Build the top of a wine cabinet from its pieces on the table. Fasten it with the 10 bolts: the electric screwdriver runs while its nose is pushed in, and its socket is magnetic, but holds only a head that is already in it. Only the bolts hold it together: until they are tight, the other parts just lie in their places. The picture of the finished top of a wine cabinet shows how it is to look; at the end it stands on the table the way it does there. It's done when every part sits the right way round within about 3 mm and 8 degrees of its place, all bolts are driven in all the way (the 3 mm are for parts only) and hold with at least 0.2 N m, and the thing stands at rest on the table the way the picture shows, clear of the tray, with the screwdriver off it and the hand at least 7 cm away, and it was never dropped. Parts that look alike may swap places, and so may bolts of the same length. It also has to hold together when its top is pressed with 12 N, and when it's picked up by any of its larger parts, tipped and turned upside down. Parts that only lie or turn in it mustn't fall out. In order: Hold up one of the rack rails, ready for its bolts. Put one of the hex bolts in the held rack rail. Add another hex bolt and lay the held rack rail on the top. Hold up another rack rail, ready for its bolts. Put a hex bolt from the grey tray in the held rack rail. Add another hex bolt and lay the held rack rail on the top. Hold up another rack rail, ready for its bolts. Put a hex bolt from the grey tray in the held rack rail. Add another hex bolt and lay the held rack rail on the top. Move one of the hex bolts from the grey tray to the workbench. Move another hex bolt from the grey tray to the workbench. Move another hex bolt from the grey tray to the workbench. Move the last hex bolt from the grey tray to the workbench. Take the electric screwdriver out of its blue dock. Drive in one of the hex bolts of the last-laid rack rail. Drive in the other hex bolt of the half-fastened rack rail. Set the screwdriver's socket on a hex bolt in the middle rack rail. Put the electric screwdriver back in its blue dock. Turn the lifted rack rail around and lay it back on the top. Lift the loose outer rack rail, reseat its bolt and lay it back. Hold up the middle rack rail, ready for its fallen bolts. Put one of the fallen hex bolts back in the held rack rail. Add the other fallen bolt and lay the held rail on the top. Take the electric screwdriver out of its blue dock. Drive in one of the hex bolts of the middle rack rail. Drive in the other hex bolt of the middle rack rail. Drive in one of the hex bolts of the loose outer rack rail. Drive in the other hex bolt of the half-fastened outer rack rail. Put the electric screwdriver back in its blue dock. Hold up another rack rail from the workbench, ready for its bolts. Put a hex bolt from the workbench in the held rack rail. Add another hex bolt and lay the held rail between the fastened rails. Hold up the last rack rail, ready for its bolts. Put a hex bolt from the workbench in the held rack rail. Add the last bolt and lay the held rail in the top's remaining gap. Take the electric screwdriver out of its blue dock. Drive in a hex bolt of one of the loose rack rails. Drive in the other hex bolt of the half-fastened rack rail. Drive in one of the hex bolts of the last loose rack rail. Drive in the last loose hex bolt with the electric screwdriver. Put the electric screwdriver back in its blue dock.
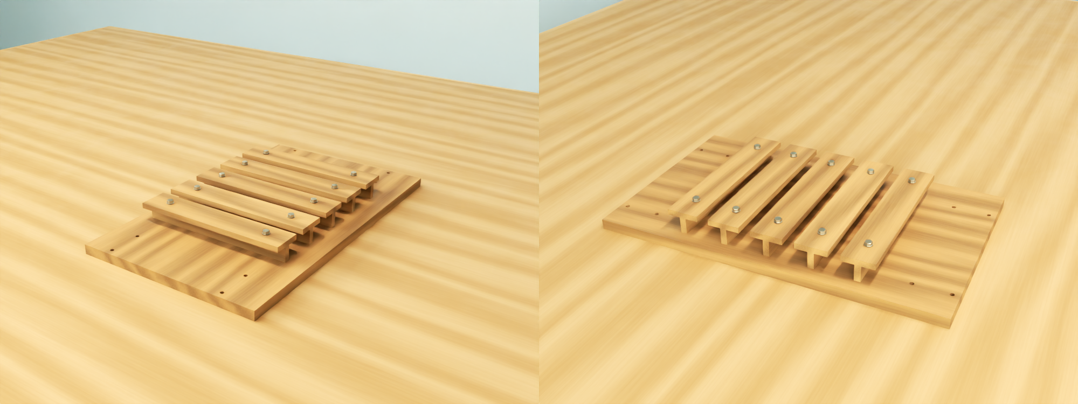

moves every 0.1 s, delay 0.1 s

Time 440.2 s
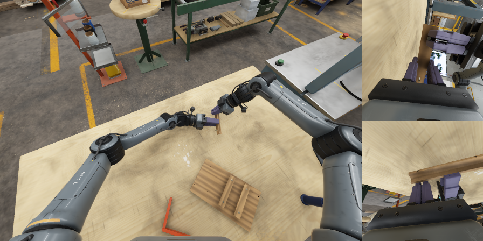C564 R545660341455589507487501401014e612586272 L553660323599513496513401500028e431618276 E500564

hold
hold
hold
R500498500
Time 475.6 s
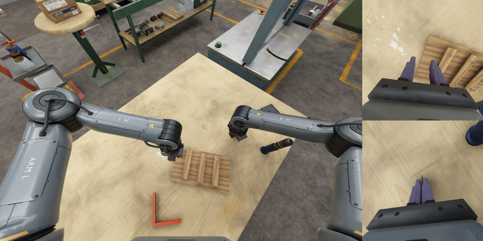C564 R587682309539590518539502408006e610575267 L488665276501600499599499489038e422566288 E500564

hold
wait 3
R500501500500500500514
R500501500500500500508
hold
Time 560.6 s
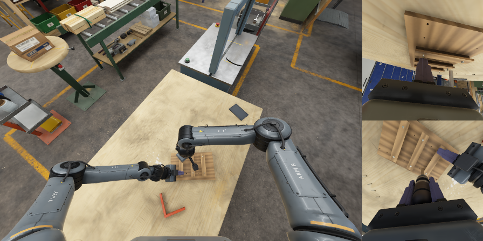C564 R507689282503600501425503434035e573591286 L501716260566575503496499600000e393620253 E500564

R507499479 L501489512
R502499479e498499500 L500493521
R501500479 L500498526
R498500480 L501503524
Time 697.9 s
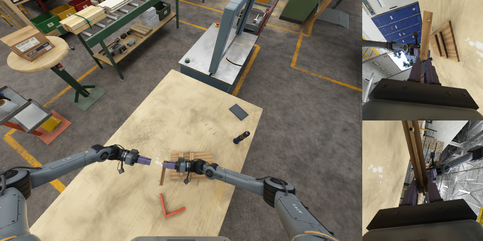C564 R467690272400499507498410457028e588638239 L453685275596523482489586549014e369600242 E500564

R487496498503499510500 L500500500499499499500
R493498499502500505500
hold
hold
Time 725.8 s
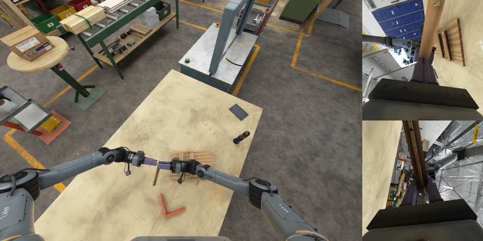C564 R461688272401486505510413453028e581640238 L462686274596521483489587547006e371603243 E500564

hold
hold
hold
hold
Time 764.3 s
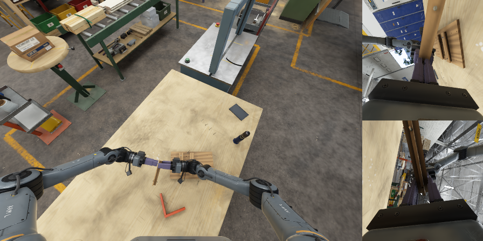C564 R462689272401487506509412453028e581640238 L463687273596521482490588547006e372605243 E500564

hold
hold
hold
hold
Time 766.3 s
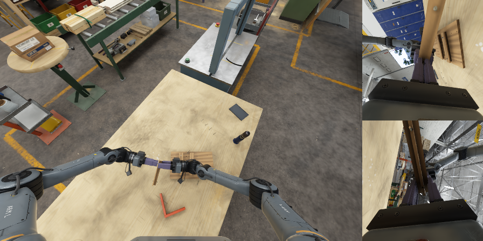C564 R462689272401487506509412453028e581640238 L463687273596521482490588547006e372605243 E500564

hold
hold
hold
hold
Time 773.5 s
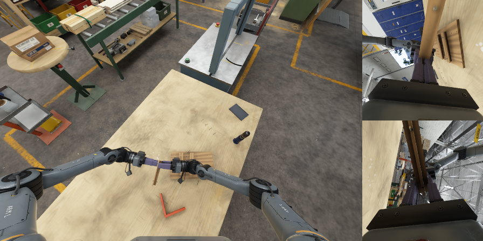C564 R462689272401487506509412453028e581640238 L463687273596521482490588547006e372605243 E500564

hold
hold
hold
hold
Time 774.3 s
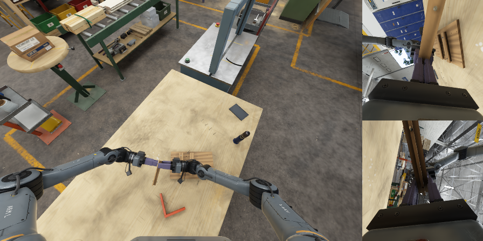C564 R462689272401487506509412453028e581640238 L463687273596521482490588547006e372605243 E500564

hold
hold
hold
hold
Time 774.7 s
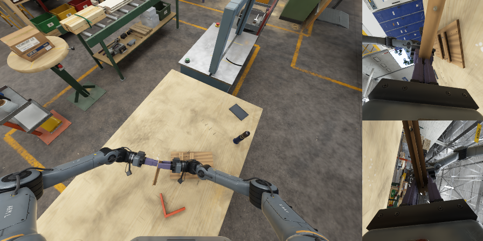C564 R462689272401487506509412453028e581640238 L463687273596521482490588547006e372605243 E500564

hold
hold
hold
hold
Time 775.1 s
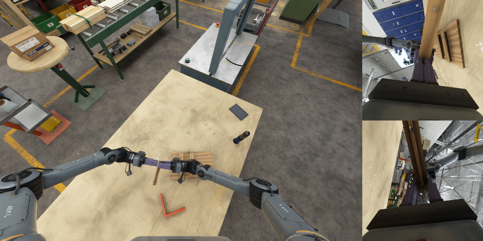C564 R462689272401487506509412453028e581640238 L463687273596521482490588547006e372605243 E500564

hold
hold
hold
hold
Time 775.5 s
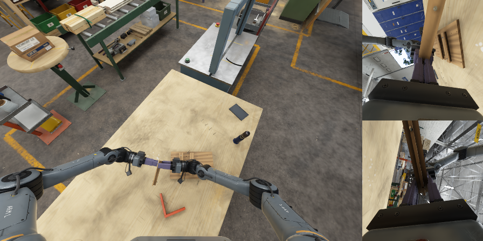C564 R462689272401487506509412453028e581640238 L463687273596521482490588547006e372605243 E500564

hold
hold
hold
hold
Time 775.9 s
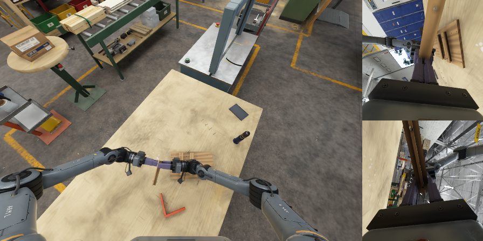C564 R462689272401487506509412453028e581640238 L463687273596521482490588547006e372605243 E500564

hold
hold
hold
hold
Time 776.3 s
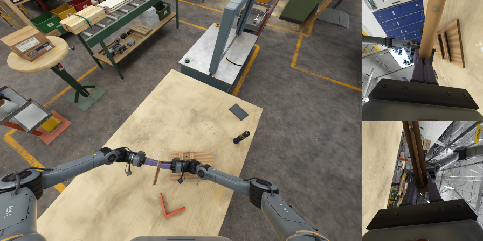C564 R462689272401487506509412453028e581640238 L463687273596521482490588547006e372605243 E500564

hold
hold
hold
hold
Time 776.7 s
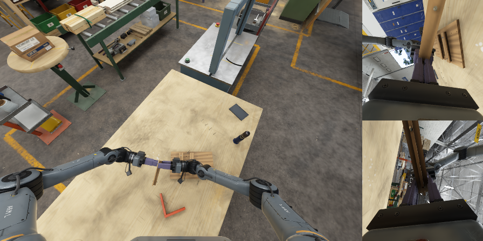C564 R462689272401487506509412453028e581640238 L463687273596521482490588547006e372605243 E500564

hold
hold
hold
hold
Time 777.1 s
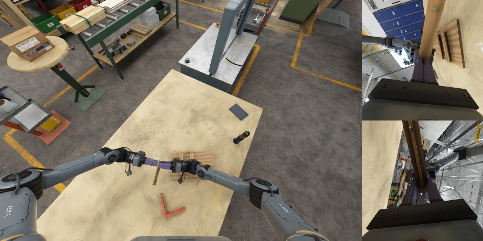C564 R462689272401487506509412453028e581640238 L463687273596521482490588547006e372605243 E500564

hold
hold
hold
hold
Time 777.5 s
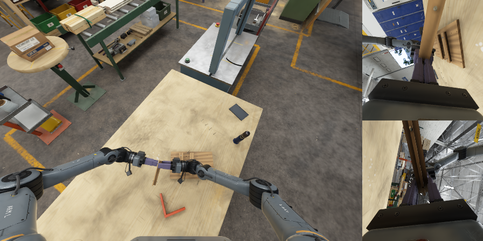C564 R462689272401487506509412453028e581640238 L463687273596521482490588547006e372605243 E500564

hold
hold
hold
hold
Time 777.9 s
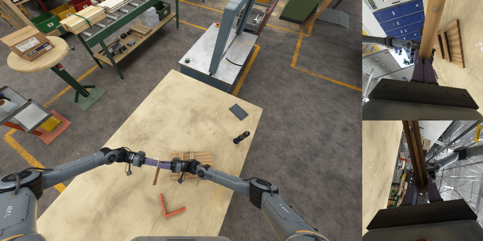C564 R462689272401487506509412453028e581640238 L463687273596521482490588547006e372605243 E500564

hold
hold
hold
hold
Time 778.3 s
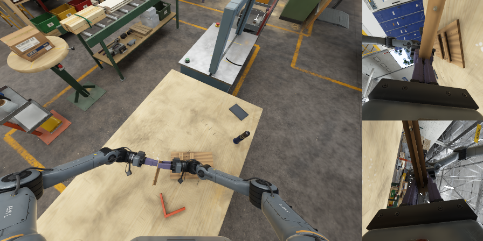C564 R462689272401487506509412453028e581640238 L463687273596521482490588547006e372605243 E500564

hold
hold
hold
hold
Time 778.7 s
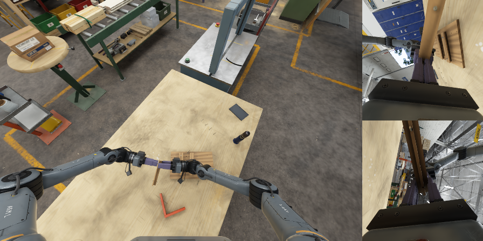C564 R462689272401487506509412453028e581640238 L463687273596521482490588547006e372605243 E500564

hold
hold
hold
hold
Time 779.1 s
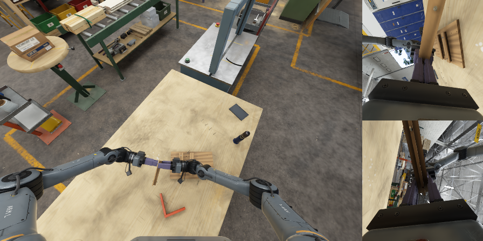C564 R462689272401487506509412453028e581640238 L463687273596521482490588547006e372605243 E500564

hold
hold
hold
hold
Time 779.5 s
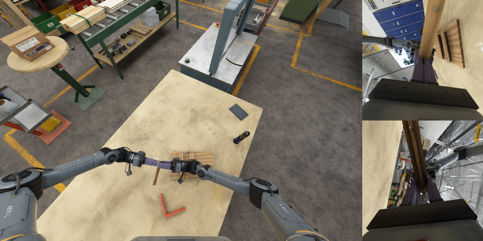C564 R462689272401487506509412453028e581640238 L463687273596521482490588547006e372605243 E500564

hold
hold
hold
hold
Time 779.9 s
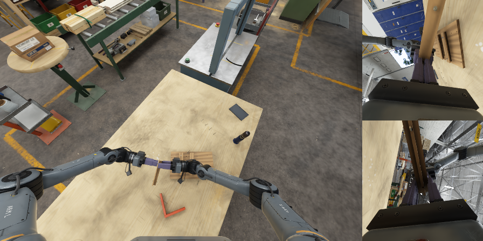C564 R462689272401487506509412453028e581640238 L463687273596521482490588547006e372605243 E500564

hold
hold
hold
hold
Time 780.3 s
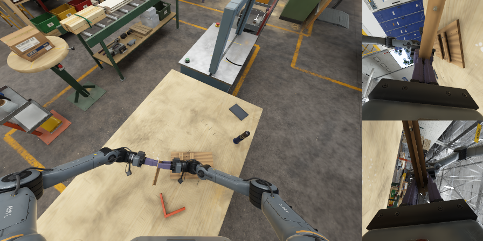C564 R462689272401487506509412453028e581640238 L463687273596521482490588547006e372605243 E500564

hold
hold
hold
hold
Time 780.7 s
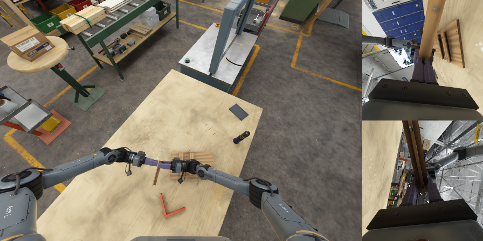C564 R462689272401487506509412453028e581640238 L463687273596521482490588547006e372605243 E500564

hold
hold
hold
hold
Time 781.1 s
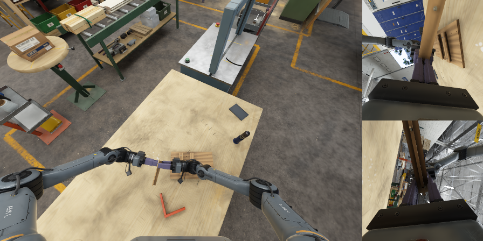C564 R462689272401487506509412453028e581640238 L463687273596521482490588547006e372605243 E500564

hold
hold
hold
hold
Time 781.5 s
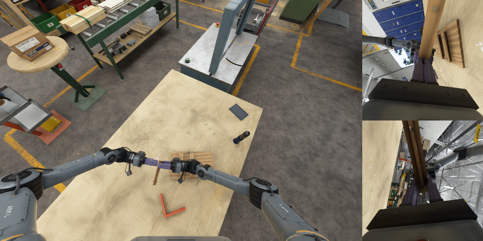C564 R462689272401487506509412453028e581640238 L463687273596521482490588547006e372605243 E500564

hold
hold
hold
hold
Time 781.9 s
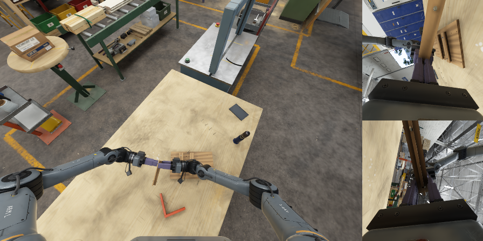C564 R462689272401487506509412453028e581640238 L463687273596521482490588547006e372605243 E500564

hold
hold
hold
hold
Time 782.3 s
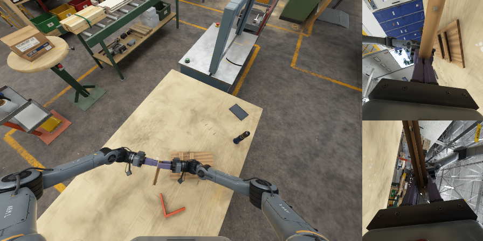C564 R462689272401487506509412453028e581640238 L463687273596521482490588547006e372605243 E500564

hold
hold
hold
hold
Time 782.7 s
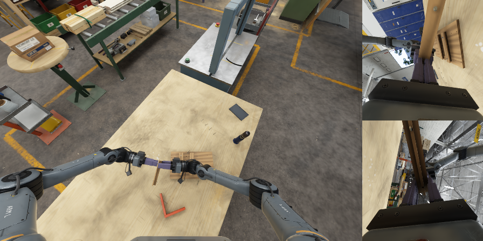C564 R462689272401487506509412453028e581640238 L463687273596521482490588547006e372605243 E500564

hold
hold
hold
hold
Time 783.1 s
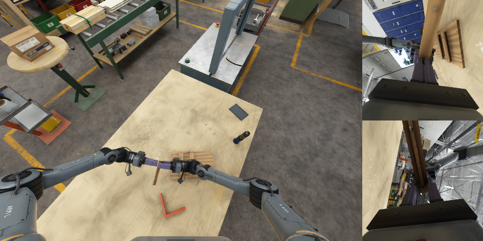C564 R462689272401487506509412453028e581640238 L463687273596521482490588547006e372605243 E500564

hold
hold
hold
hold
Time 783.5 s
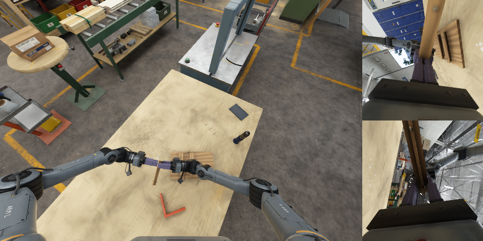C564 R462689272401487506509412453028e581640238 L463687273596521482490588547006e372605243 E500564

hold
hold
hold
hold
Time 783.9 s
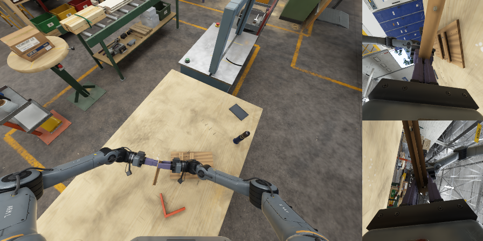C564 R462689272401487506509412453028e581640238 L463687273596521482490588547006e372605243 E500564

hold
hold
hold
hold
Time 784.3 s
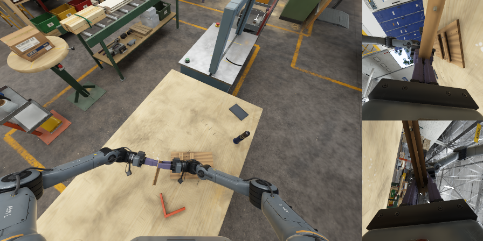C564 R462689272401487506509412453028e581640238 L463687273596521482490588547006e372605243 E500564

hold
hold
hold
hold
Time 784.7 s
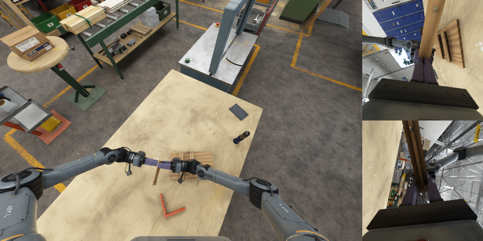C564 R462689272401487506509412453028e581640238 L463687273596521482490588547006e372605243 E500564

hold
hold
hold
hold
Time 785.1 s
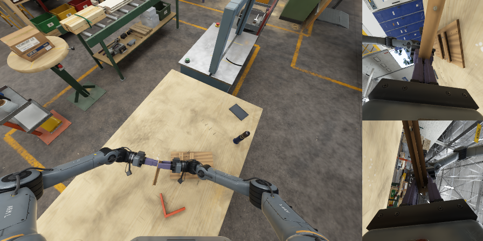C564 R462689272401487506509412453028e581640238 L463687273596521482490588547006e372605243 E500564

hold
hold
hold
hold
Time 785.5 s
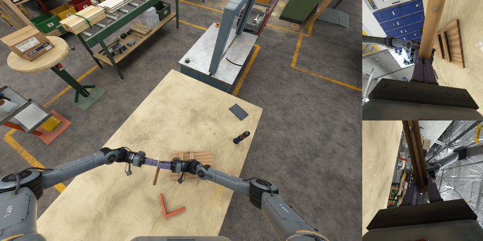C564 R462689272401487505509412453028e581640238 L463687273596521482490588547006e372605243 E500564

hold
hold
hold
hold
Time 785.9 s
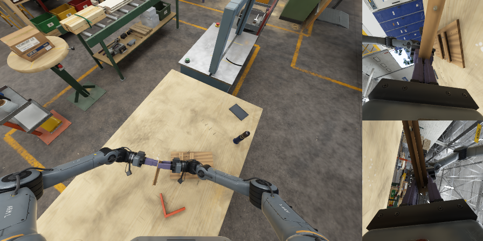C564 R462689272401487506509412453028e581640238 L463687273596521482490588547006e372605243 E500564

hold
hold
hold
hold
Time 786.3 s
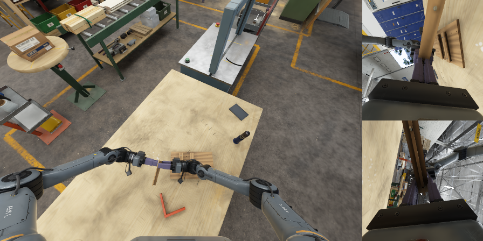C564 R462689272401487506509412453028e581640238 L463687273596521482490588547006e372605243 E500564

hold
hold
hold
hold
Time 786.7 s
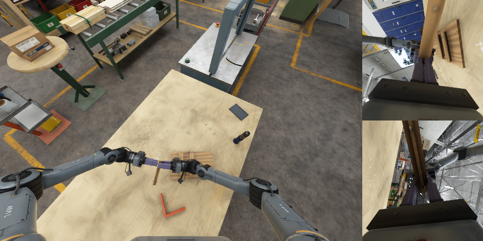C564 R462689272401487506509412453028e581640238 L463687273596521482490588547006e372605243 E500564

hold
hold
hold
hold
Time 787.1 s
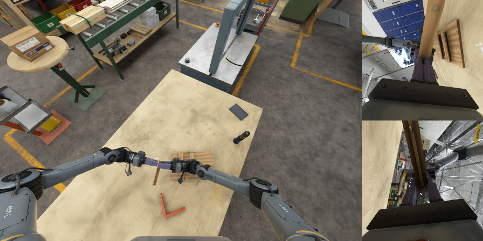C564 R462689272401487506509412453028e581640238 L463687273596521482490588547006e372605243 E500564

hold
hold
hold
hold
hold
